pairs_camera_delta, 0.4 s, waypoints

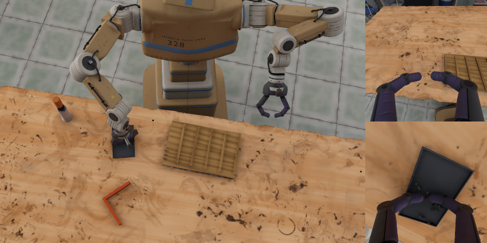R -252 84 1832, -2 36 93, -90 40 -17, 10, tips 0 -14 130, 0 13 130. L 350 -15 1637, -4 94 35, -100 -4 0, 17, tips 0 17 130, 0 -16 130. Base. Camera 1742, 2 -37 -93

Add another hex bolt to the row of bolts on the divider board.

R: position x=+0 y=+1 z=+1 rotation rx=+0.1 ry=+0.0 rz=+0.0 grip=-10 thumb thumb_x=+0 thumb_y=+5 thumb_z=+0 index index_x=+0 index_y=-5 index_z=+0 | L: position x=+0 y=+0 z=+0 grip=+1 thumb thumb_x=+0 thumb_y=+0 thumb_z=+0 index index_x=+0 index_y=+1 index_z=+0 | base forward=+0 left=+0 turn_left=+0.0
